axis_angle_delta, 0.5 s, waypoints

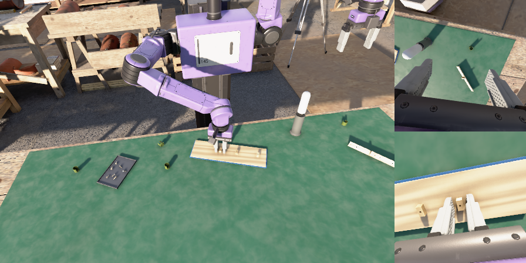R 460 -48 19, 0 0 -100, -34 -94 0, 24. L 350 470 363, 0 0 -100, 0 100 0, 94. Base. Camera 1143 -173 779, -73 4 -68, 11 99 -7

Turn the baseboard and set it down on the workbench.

right position: 0.0 -0.2 2.3; rotation: -0.11 0.09 -0.99 0.5; gripper: 2.3
left position: 0.0 0.0 0.0
base: 0.0 0.0 0.0
